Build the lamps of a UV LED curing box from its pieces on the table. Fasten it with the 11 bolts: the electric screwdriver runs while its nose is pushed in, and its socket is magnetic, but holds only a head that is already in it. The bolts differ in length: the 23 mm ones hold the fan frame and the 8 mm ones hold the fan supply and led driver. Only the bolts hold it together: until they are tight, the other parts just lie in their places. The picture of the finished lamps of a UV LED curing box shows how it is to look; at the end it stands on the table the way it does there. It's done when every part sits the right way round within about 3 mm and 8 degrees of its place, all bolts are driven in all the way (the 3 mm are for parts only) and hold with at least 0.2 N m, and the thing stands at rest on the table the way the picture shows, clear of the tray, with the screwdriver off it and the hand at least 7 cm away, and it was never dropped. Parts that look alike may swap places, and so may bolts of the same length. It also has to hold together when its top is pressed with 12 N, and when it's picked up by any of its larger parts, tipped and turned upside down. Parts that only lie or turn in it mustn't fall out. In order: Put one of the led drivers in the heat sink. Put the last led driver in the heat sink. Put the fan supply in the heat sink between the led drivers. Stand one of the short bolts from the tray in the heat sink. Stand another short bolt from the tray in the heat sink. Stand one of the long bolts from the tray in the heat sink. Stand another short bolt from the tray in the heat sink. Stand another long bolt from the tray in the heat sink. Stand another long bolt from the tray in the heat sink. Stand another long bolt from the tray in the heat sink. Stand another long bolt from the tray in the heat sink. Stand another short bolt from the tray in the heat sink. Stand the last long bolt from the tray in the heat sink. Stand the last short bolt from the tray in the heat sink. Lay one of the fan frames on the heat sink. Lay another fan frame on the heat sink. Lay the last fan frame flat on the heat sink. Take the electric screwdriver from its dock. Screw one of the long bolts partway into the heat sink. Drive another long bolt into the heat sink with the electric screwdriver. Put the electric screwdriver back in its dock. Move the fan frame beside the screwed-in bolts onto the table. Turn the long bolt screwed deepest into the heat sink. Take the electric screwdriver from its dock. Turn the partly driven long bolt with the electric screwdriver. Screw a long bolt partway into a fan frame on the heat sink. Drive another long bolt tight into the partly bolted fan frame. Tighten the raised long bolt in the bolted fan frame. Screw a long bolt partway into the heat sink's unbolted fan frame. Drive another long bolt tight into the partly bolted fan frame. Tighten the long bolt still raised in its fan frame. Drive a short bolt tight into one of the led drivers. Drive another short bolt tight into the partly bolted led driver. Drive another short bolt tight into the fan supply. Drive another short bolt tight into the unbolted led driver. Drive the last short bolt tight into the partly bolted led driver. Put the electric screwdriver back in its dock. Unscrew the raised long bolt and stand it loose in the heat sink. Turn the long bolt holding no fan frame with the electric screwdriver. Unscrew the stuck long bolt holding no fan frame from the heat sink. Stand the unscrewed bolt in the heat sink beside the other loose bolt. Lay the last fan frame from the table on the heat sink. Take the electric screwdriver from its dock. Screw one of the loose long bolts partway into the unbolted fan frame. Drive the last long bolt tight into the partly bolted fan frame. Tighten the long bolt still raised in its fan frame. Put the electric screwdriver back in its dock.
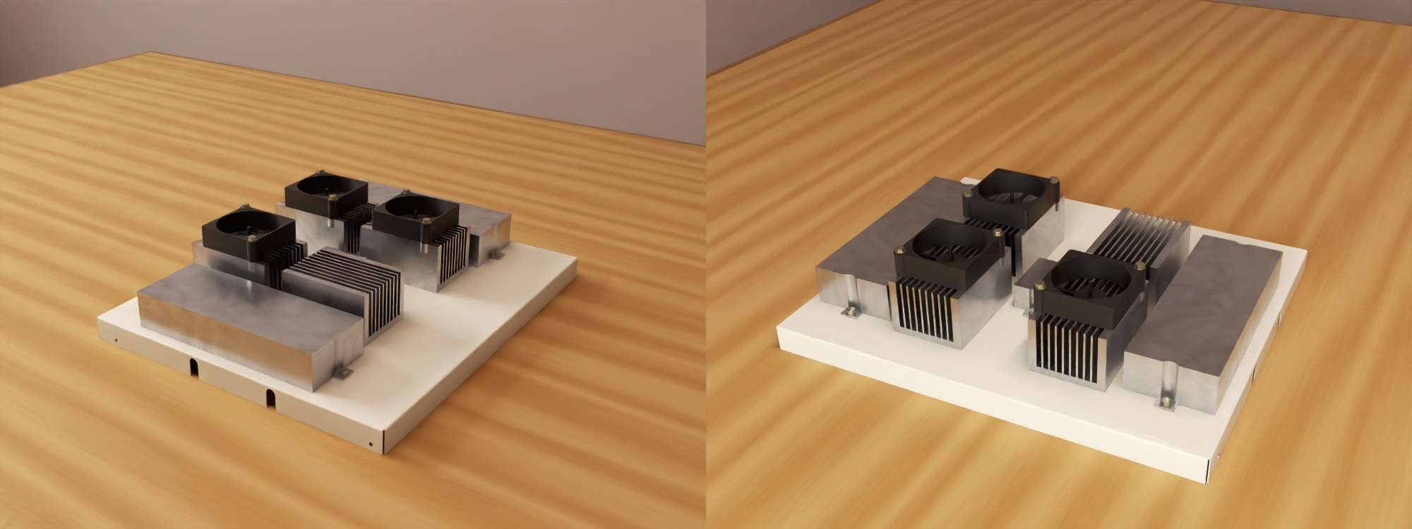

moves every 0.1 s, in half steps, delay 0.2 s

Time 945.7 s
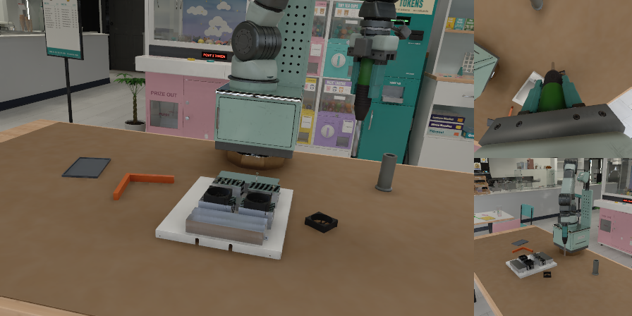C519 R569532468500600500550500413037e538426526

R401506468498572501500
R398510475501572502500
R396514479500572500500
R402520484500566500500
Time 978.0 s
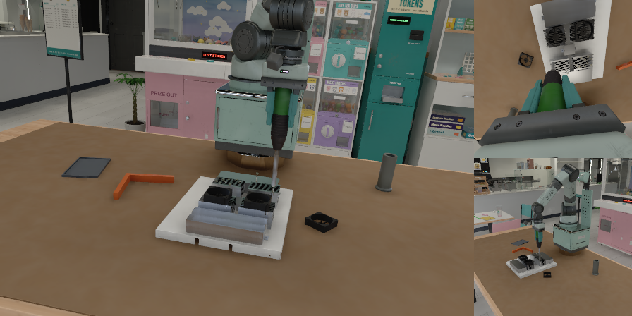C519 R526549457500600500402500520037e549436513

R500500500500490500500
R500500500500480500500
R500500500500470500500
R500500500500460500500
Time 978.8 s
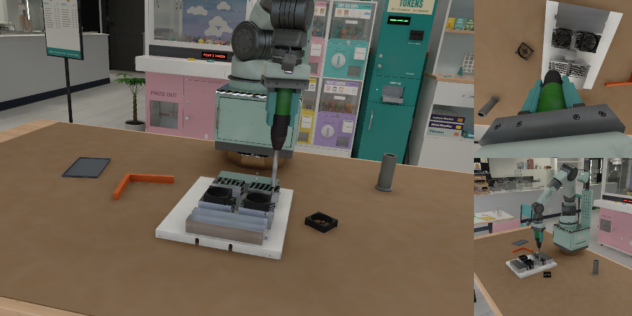C519 R526549457500600500402500479037e545434513

R500500500502436499500
R500500500502436499500
R500498500500438500500
R500498500500436500500
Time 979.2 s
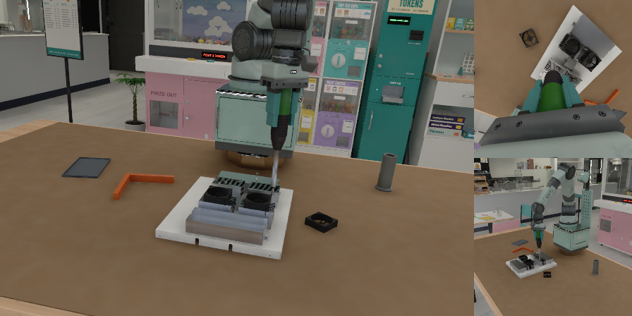C519 R526549457500600500422500437037e540433512

R500500500500436500500
R500500500500438500500
R500500500500436500500
R500500500502436499500
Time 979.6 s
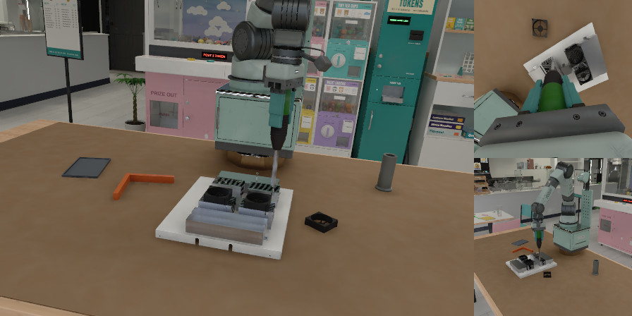C519 R526549457500600500458500409037e536431512

R500500500502438499500
R500500500500436500500
R501500502500436500500
R501498502500436500500
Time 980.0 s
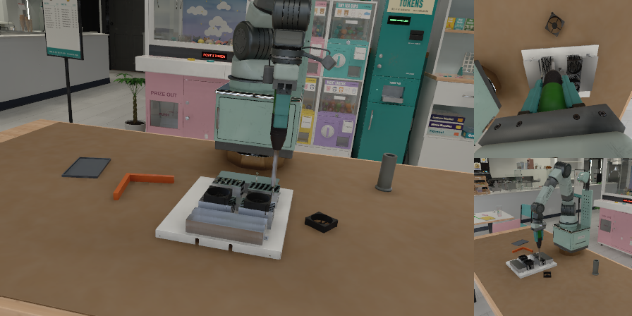C519 R526549457500600500503500400037e532431512

R500498500502436499500
R499500498500436500500
R500500500500436500500
R500500500500436500500
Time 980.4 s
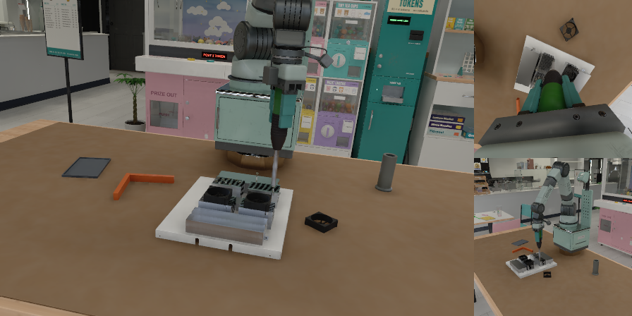C519 R526549457500600500547500412037e528430511

R498500501500438500500
R498500501500436500500
R500500500500436500500
R500498500500438500500
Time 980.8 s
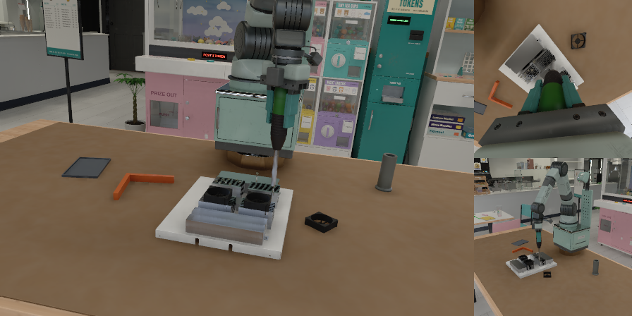C519 R526549457500600500582500442037e525430511

R500500500500444500500
R500500500500454500500
R500500500500466500500
R500498500500478500500
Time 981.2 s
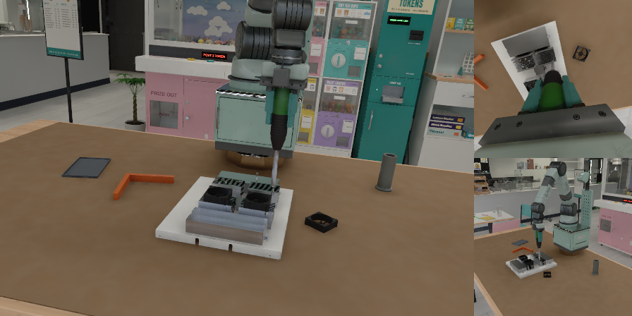C519 R526549457500600500598500478037e522429511

R500498500501488502500
hold
R500500500500500500500
hold
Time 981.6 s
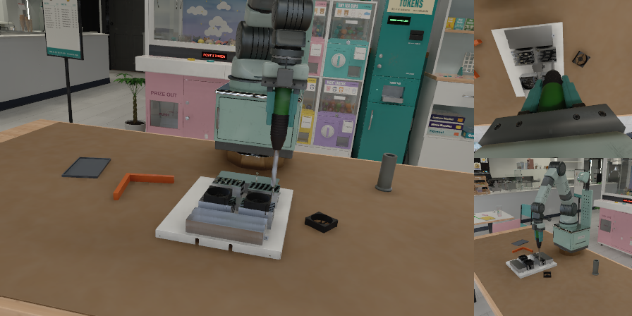C519 R526549457500600500599500489037e521430511

hold
hold
hold
hold
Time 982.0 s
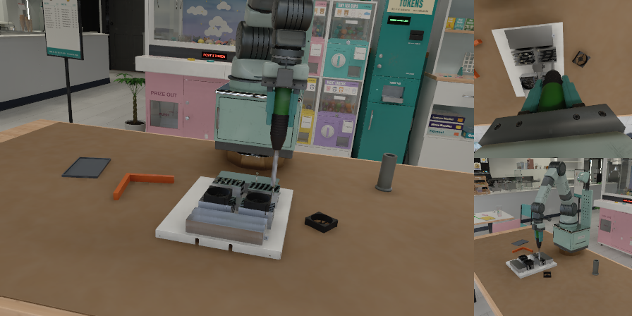C519 R526549457500600500599500489037e521429511

Re489502498
R500500500500494500500
R500500500500482500500
R500498500500466500500
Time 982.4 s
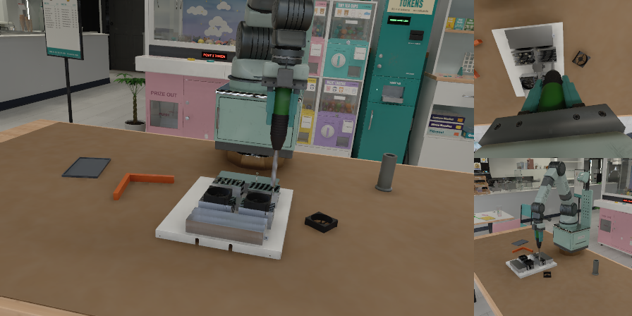C519 R526549457500600500599500490037e520429511

R500500500502450499500
R500500500502434499500
R500498500500418500500
R500500500500408500500
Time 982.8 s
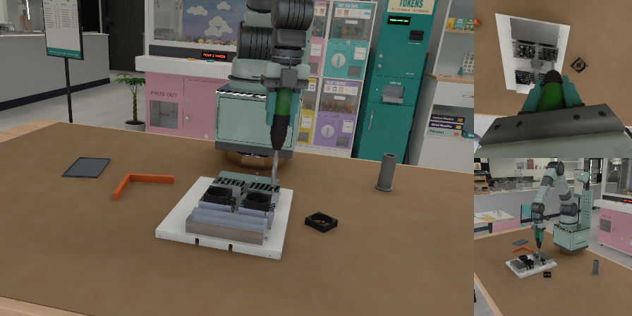C519 R526549457500600500597500524037e517430510

R500500500500404500500
R500500500500402500500
R500498500500402500500
R500500500500404500500
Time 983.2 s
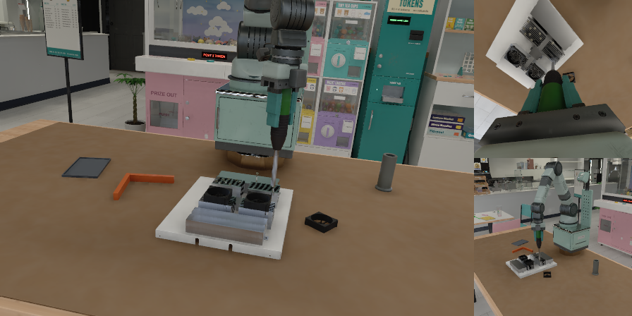C519 R526549457500600500561500579037e513430510

R500500500500412500500
R500500500500428500500
R500500500500446500500
R500498500502460499500
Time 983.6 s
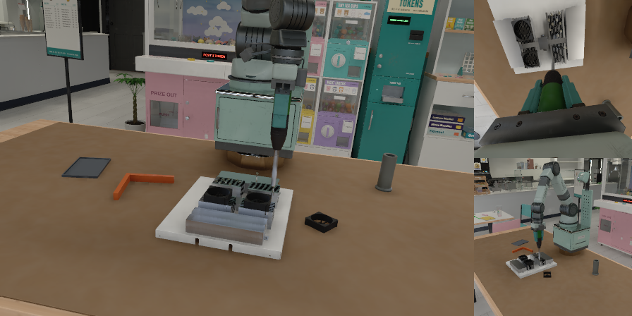C519 R526549457500600500504500600037e508430509

R500498500500478500500
R500500500500492500500
hold
hold
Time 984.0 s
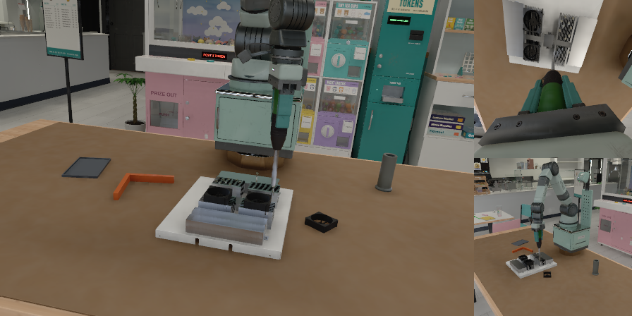C519 R526549457500600500485500599037e506431509

hold
hold
hold
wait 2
R500500500500494500500
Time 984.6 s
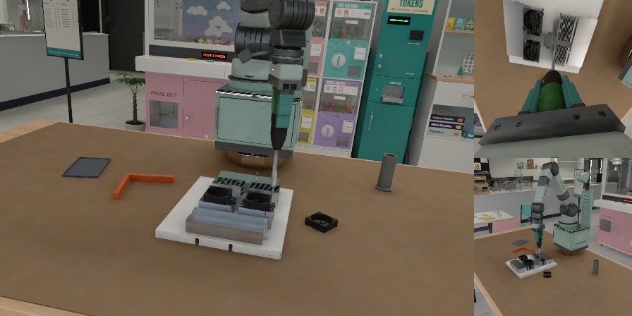C519 R526549457500600500485500599037e506431509

R500498500500482500500
R500498500500466500500
R500500500500450500500
R500500500500434500500
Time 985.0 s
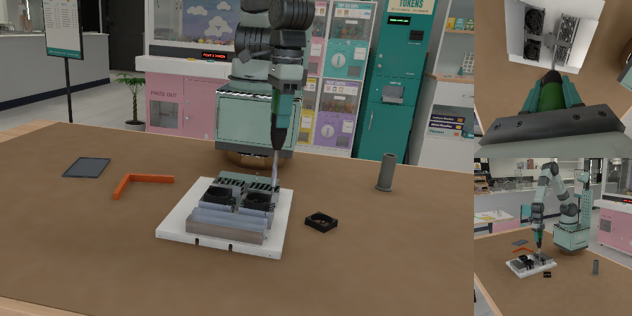C519 R526549457500600500477500597037e505431509

R500500500500418500500
R500500500500408500500
R500500500500404500500
R500498500500402500500
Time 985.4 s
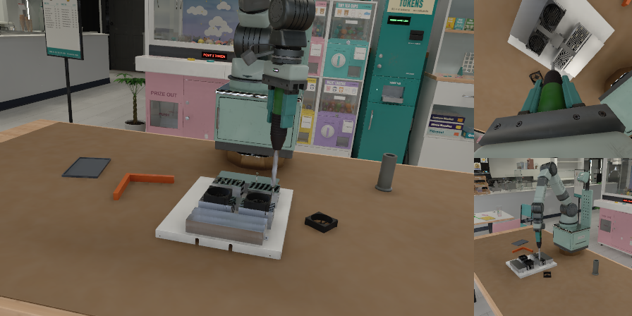C519 R526549457500600500433500574037e501432508

R500500500500404500500
R500500500500406500500
R500500500500412500500
R500498500503428501500
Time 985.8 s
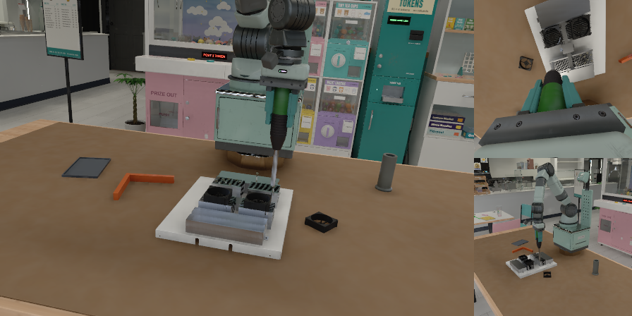C519 R526549457500600500401500513037e494434507

R500500500503446501500
R502500499500460500500
R500500500499478498500
R500498500
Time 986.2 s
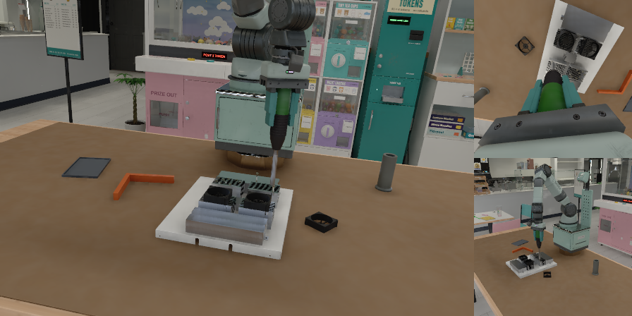C519 R526549457499600501406500466037e489436505

R500500500500500500500
hold
hold
hold
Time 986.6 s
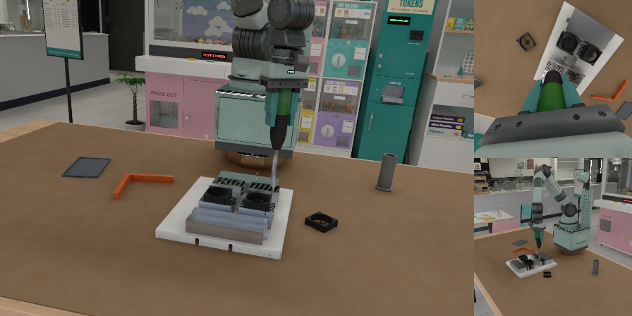C519 R526549457500600500408500460037e489436505

hold
hold
Re488508496
hold
hold
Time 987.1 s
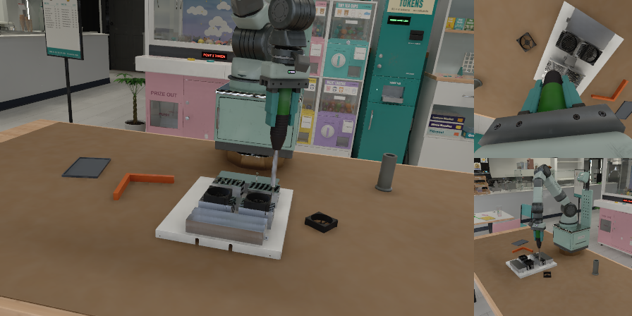C519 R526549457500600500408500460037e488437505

hold
hold
hold
hold
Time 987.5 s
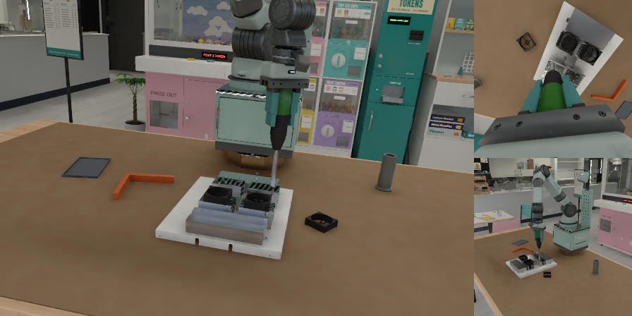C519 R526549457500600500408500460037e487437505

hold
hold
hold
hold
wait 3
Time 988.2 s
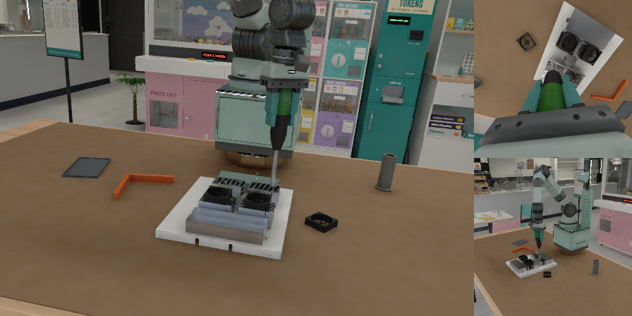C519 R526549457500600500408500460037e487437505

hold
hold
hold
hold
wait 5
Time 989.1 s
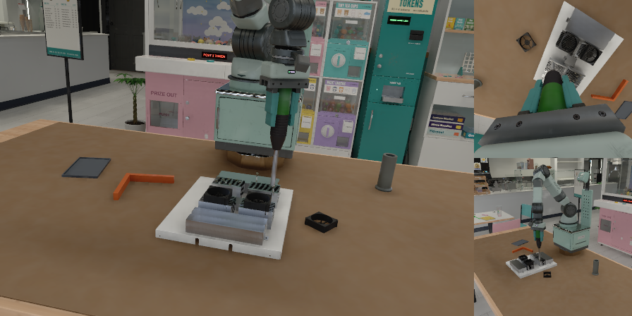C519 R526549457500600500408500460037e487437505

hold
hold
R500496500
R500490500
R500482500
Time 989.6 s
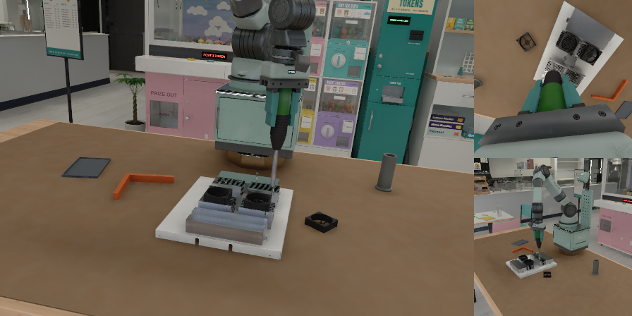C519 R526549457500600500408500460037e487437505

R500480500
R500480500
R500480500
R500484500
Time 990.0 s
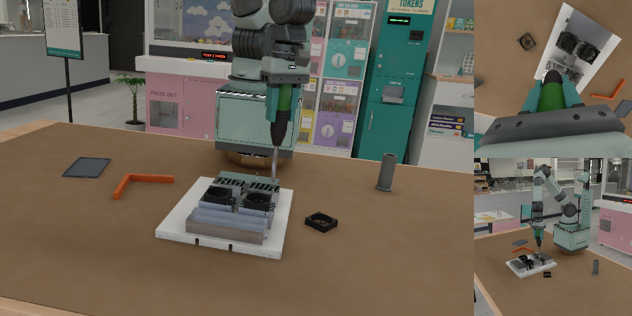C519 R526546457500600500408500460037e487436507

R502490499
hold
hold
hold
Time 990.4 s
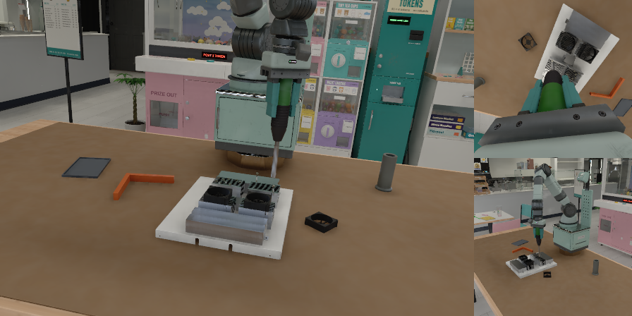C519 R526544457500600500408500460037e487435508

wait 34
R500498500500512500500
R498498501500526500500
R497498499500544500500
R499500498500560500500
R502500499500578500500
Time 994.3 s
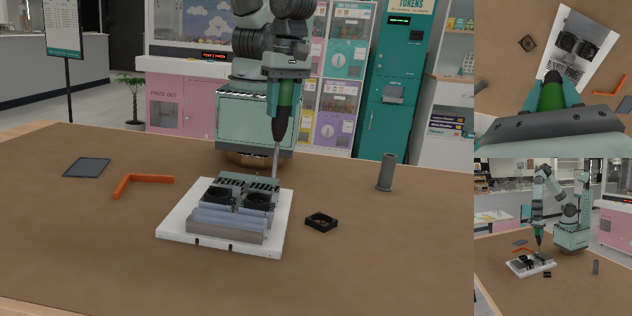C519 R526544457500600500404500472037e489434509

R500500500500594500500
R498498501500602500500
R498498501500606500500
R499498503500606500500
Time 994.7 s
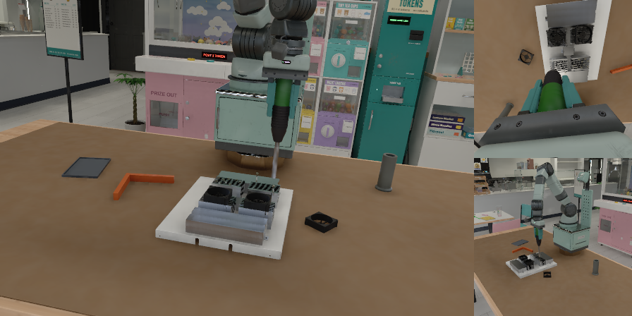C519 R526545457500600500405500530037e495432510

R501498502500606500500
R500500500501606502500
R500500500501608502500
R500500500500604500500
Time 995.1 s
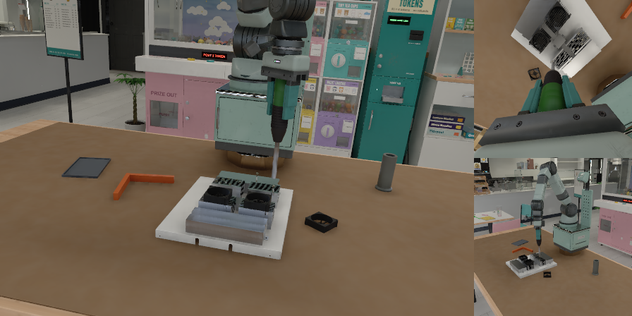C519 R526545457500600500452500588037e502430511

R500498500500604500500
R500498500500604500500
R500498500500604500500
R501500502500606500500
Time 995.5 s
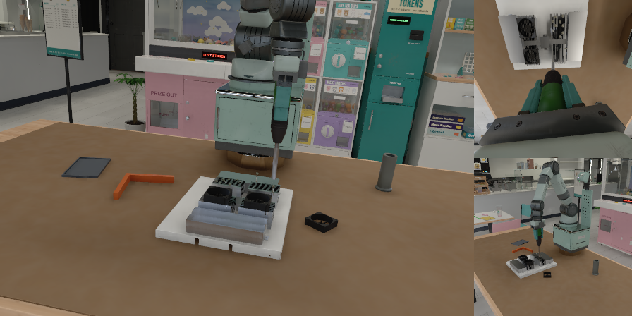C519 R525545457500600500525500597037e508429512

R501500502500606500500
R500500500500606500500
R500500500500604500500
R500498500500604500500
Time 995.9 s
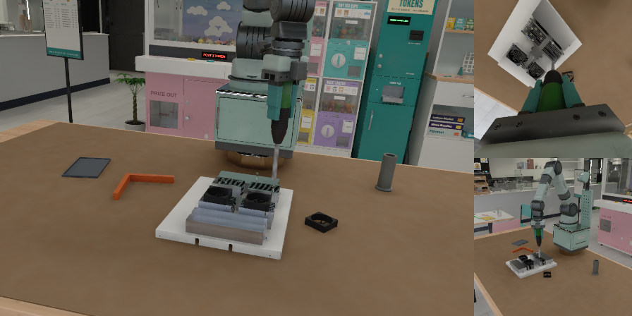C519 R526546457500600500585500553037e513428512

R501498502500604500500
R500500500500606500500
R500502500500606500500
R500500500500606500500
